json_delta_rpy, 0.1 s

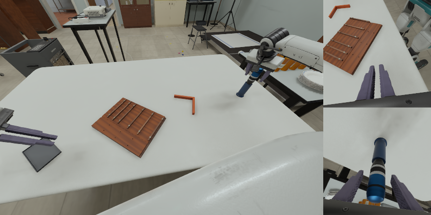R 470 -724 144, 15 -53 -83, 96 28 0, 73. L 428 297 133, -12 -63 -77, -96 28 -8, 12. Base. Head -20 50. Camera 142 -26 509, 60 -22 -77, -34 -94 0

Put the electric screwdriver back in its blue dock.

{"right": {"position": {"x": -0.9, "y": 3.5, "z": 9.3}, "grip": 0.63}}
